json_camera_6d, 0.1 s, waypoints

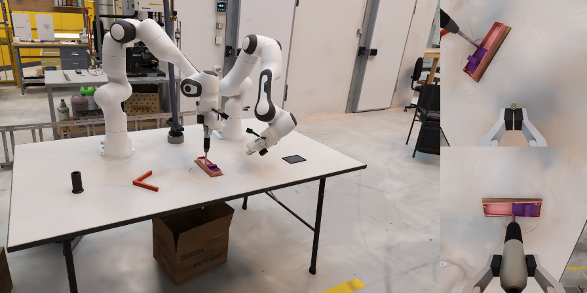R -61 -77 1646, -6 93 37, 47 35 -81, 30. L 151 32 1727, -73 60 33, 45 4 89, 2. Camera 746, 5 -93 -37
{"right": {"position": [-0.061, -0.077, 1.646], "rotation": [0.880, -0.129, 0.456, 0.471, 0.352, -0.809], "gripper": 0.030}, "left": {"position": [0.151, 0.032, 1.727], "rotation": [-0.519, -0.801, 0.299, 0.447, 0.045, 0.894], "gripper": 0.002}}

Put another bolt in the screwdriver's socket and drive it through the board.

{"right": {"position": [-0.062, -0.074, 1.647], "rotation": [0.885, -0.134, 0.446, 0.463, 0.351, -0.814], "gripper": 0.020}, "left": {"position": [0.083, 0.040, 1.697], "rotation": [-0.478, -0.878, -0.028, 0.217, -0.149, 0.965], "gripper": 0.000}}
